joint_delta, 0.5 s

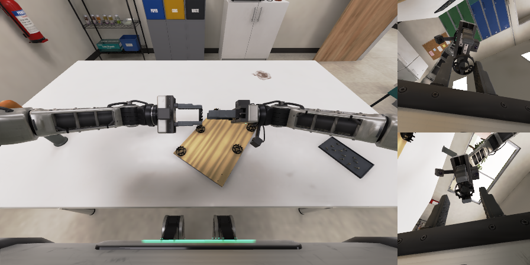R joints 69 53 -97 101 7 42 108, 410 -41 165, 0 100 1, -64 0 77, 55. L joints 72 47 -101 101 13 37 14, 409 1 166, 0 -100 1, 77 0 64, 37. Torso joints 349. Base. Head 0 52. Camera 115 0 455, 62 0 -79, 0 -100 0

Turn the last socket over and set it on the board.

R500466504501503469503498 L500500500500500500500490 B500500500 E500499
